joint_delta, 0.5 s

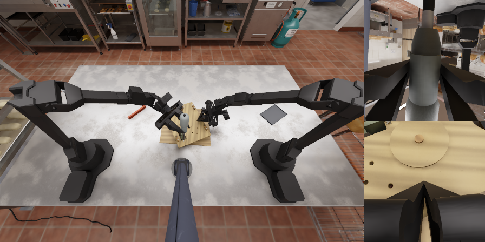R joints 51 9 123 50 30 -82, 260 -99 809, -3 58 -82, 100 4 0, 0. L joints 59 16 108 91 69 58, 133 -14 957, -63 -75 -18, 77 -64 0, 29. Head 0 60. Camera -93 0 1412, 50 0 -87, 0 -100 0

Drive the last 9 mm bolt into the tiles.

L500500500500500500490
